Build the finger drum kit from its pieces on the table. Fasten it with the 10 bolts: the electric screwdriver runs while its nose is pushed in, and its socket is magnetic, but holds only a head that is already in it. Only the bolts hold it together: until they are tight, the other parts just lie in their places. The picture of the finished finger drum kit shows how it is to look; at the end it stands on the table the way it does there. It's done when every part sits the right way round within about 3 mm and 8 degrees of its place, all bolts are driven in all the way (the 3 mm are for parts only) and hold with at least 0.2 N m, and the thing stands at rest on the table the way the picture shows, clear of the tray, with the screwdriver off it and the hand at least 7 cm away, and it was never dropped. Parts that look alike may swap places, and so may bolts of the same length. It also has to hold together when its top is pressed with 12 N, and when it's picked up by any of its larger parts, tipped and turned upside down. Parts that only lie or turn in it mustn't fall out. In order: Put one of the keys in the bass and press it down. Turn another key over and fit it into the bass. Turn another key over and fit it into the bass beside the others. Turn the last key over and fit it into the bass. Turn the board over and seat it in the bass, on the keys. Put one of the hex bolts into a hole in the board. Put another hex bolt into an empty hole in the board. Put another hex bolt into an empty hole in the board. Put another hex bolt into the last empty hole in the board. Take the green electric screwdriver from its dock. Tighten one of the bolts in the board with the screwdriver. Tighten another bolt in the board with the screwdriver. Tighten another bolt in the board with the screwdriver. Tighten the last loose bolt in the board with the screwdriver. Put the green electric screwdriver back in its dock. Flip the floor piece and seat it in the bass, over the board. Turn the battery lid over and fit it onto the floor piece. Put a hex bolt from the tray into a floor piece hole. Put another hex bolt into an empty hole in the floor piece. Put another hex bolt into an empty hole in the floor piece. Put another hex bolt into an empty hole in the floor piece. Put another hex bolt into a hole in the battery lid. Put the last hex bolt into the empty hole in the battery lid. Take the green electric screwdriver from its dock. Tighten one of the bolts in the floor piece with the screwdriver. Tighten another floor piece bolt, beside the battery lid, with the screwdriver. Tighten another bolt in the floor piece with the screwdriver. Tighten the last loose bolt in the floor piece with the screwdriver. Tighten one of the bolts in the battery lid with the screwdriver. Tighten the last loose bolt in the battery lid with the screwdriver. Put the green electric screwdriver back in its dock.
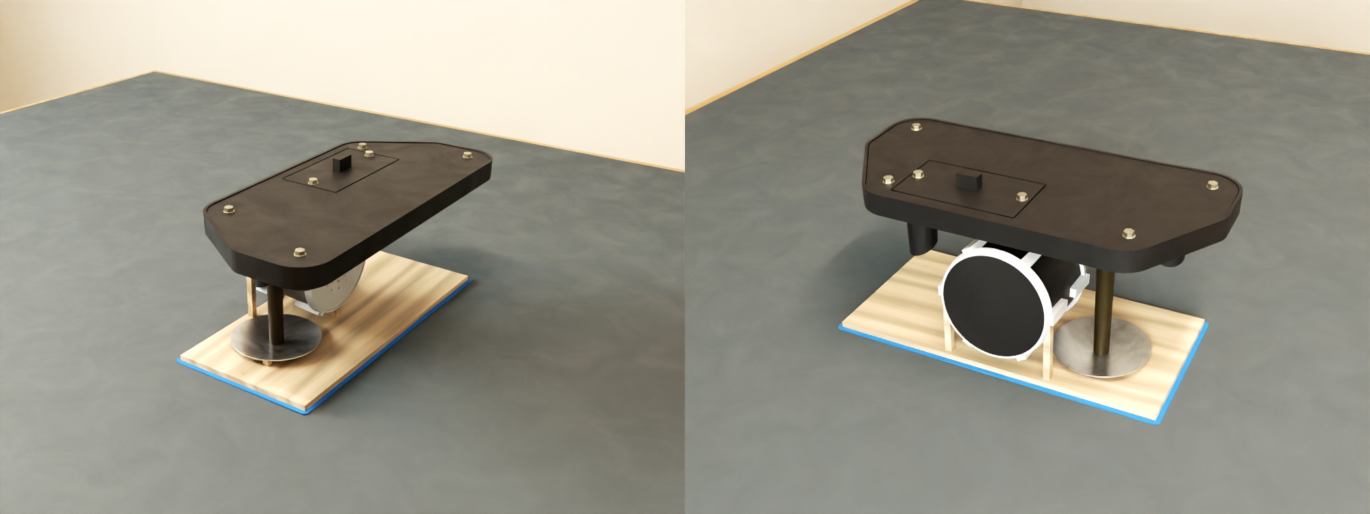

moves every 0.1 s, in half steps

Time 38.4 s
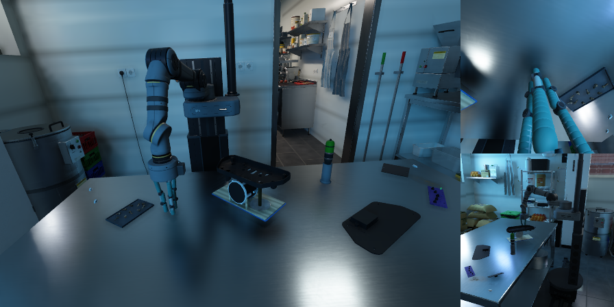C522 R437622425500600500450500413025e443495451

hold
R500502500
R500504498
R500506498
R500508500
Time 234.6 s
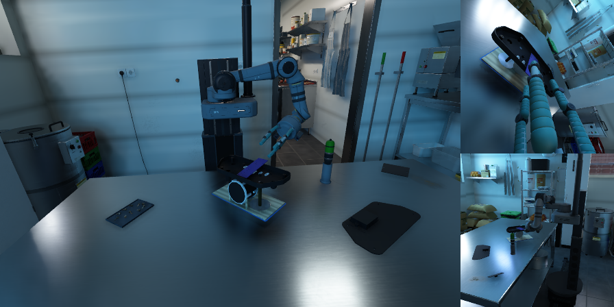C522 R536583469436536432481407468066e560501520

R463492468557490471500
R470496471557488469500
R470500473557488469500
R470500473555486467500
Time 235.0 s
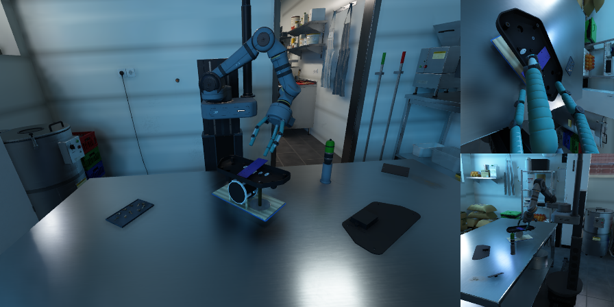C522 R528582463455575452467436430091e532475506

R470498473554484465500
R473498475550484466500
R475500476545486467500
R477500476539486470500
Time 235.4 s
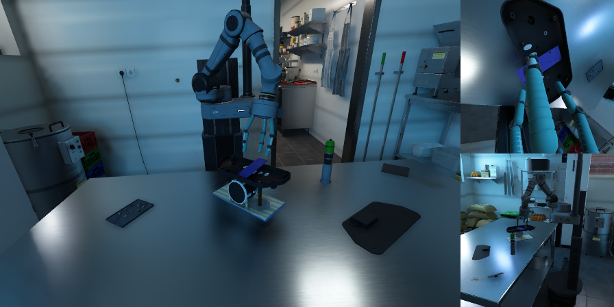C522 R522581458481596481466475409091e507463494

R476500472537486468500
R472502471535486469500
R475508474529488472500
R484520481519492480500
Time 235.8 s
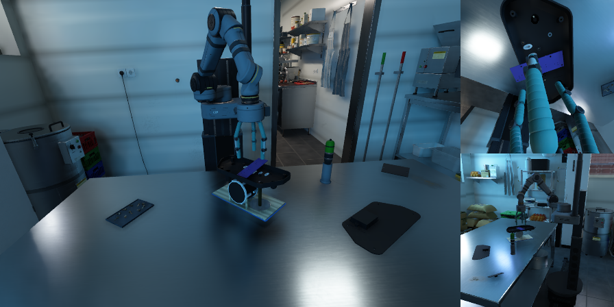C522 R516582452504600504474505404091e492464483

R492524489508496490500
hold
hold
hold
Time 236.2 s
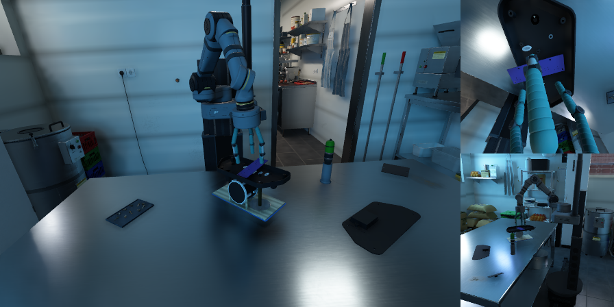C522 R515585451508599508476510403091e490467479

hold
hold
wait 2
R500500500500500500494
R498508498
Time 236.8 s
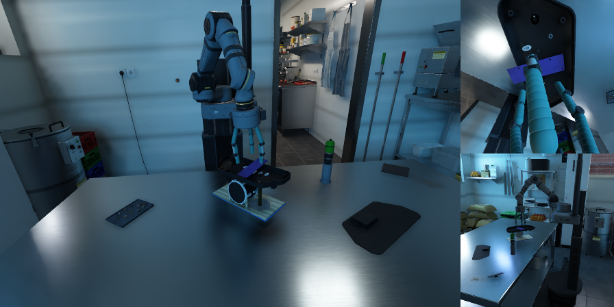C522 R515585451508599508476510403088e490467479

R493520497500498498500
R493530497500496498500
R496534501498496498500
R500528500497496496500
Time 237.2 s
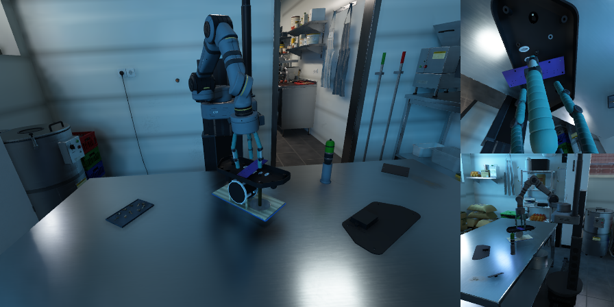C522 R514591451509599508478509403085e491470477

R500522502
R500512500
hold
R502500500
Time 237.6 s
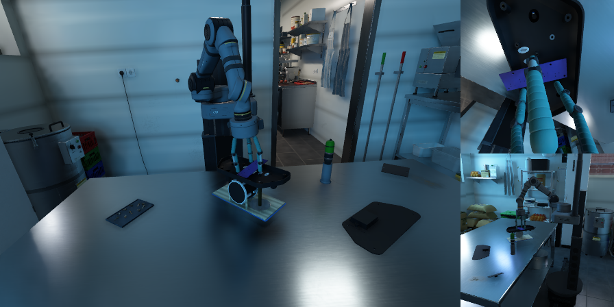C522 R514594451510599507479509403085e491472476

R502500500500500500488
hold
hold
hold
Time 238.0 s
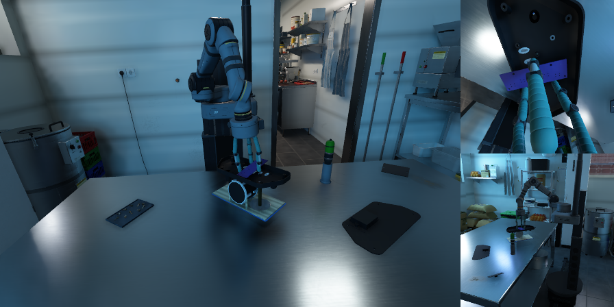C522 R514594451510599507479509403073e491472475

hold
hold
R500500500500500500486
R500498500
hold
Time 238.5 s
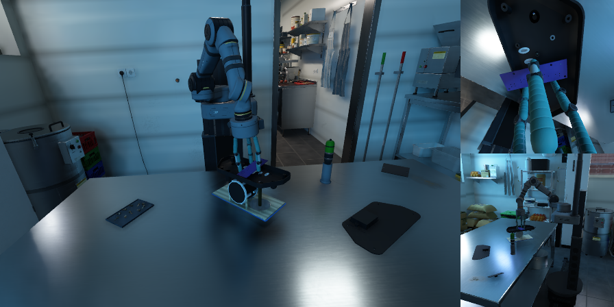C522 R514593451510599507479509403067e491472476

hold
hold
hold
R500500500500500500490
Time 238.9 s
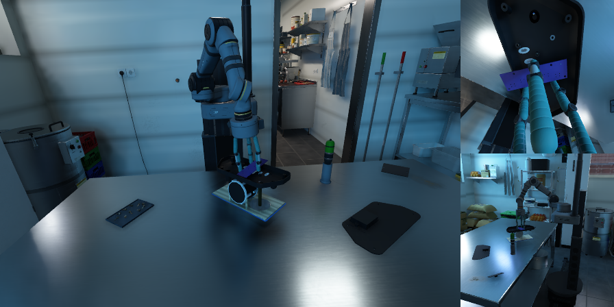C522 R514593451510599507479509403066e491472476

hold
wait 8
R500498500
R500486500500506500500
R500472502500516502500
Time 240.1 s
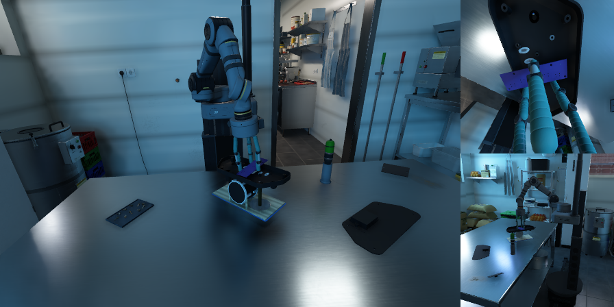C522 R514592451511599507477509403066e490471476

R503470504501544506500
R505478503504574509500
R507488503504588511500
R507492503504590511500
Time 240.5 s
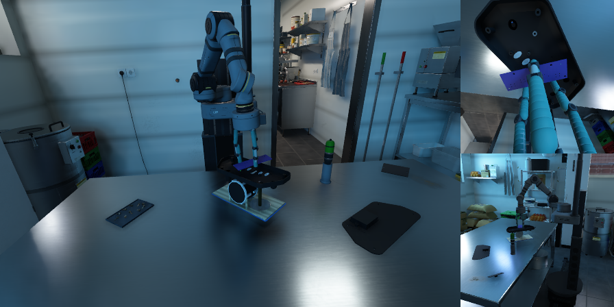C522 R515587451507600505434508425066e492467479

R507492503502592510500
R507492505500592508500
R509494506500590508500
R511500506500588508500
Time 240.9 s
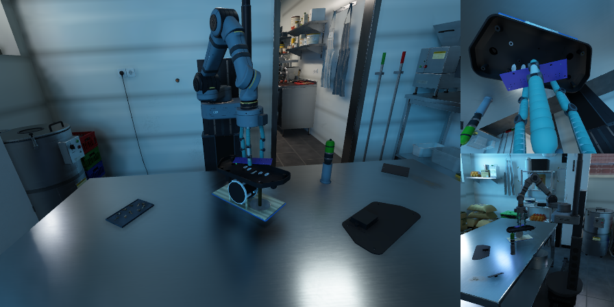C522 R516586452503600502401503485066e497464481

R511510504497572507500
R509518504497548505500
R505516503498524500500
R500506500500508500500
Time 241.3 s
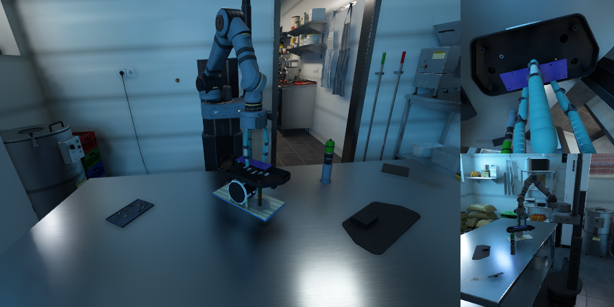C522 R519588453500600500403500524066e501465480

R498500500
hold
hold
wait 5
R500504500
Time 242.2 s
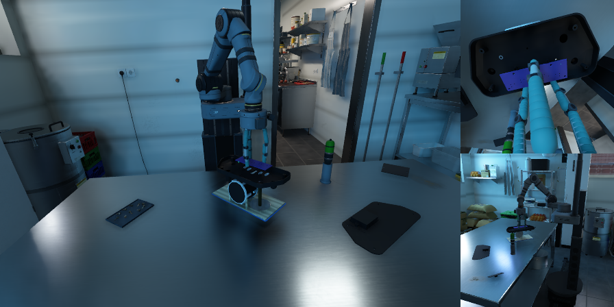C522 R518589453500600500403500524066e501465480

R500508500498500498500
R500510500
R500508500
R500508500500498500500
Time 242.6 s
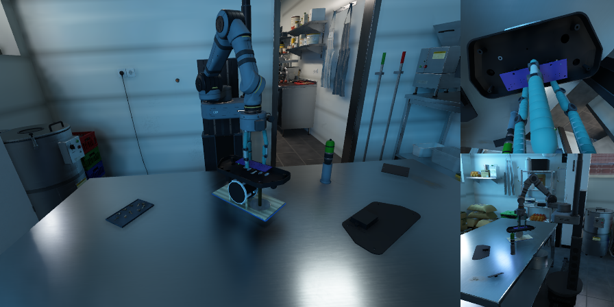C522 R518590453500600499403501524066e501466479

R500510500
R500510500
R500510500
R502510502
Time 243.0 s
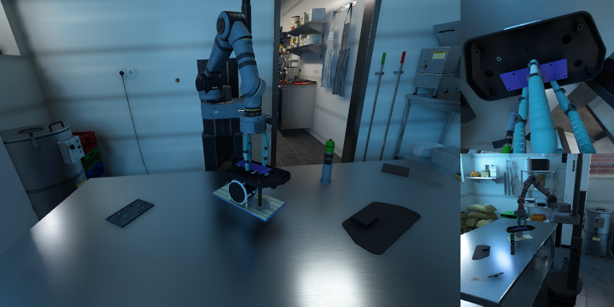C522 R518593453500600499403501524066e502467478

R502510502
R502508502
R502508502
R502508502
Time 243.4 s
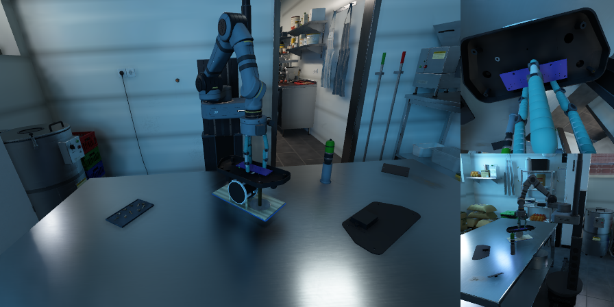C522 R519595453500600499403500524066e503469477

R502508500
R500508500
R500500500
hold
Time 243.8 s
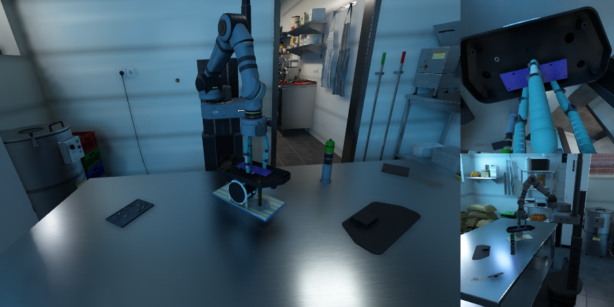C522 R519595453501600499403501523066e503469477

hold
hold
hold
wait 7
R498502500
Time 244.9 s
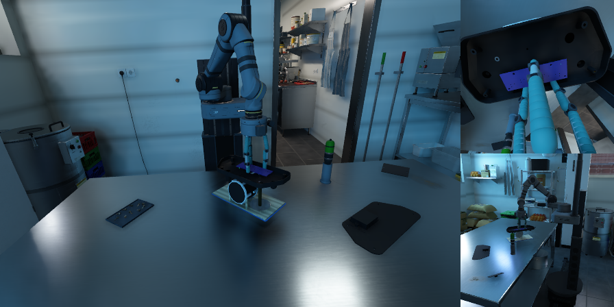C522 R519595453500600499403501523066e504469477

hold
hold
R498502502
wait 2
R498502500
hold
R500502500
